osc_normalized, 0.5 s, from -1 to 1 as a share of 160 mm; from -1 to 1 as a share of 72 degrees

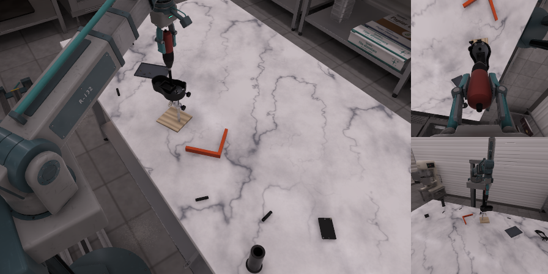R 554 269 348, 0 2 -100, -95 -30 -1, 37. Base. Camera 141 -568 972, 36 54 -76, 83 -56 0

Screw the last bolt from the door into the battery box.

[-0.001, 0.000, 0.084, 0.000, 0.000, 0.000, 0.98, 0.000, 0.000, 0.000]
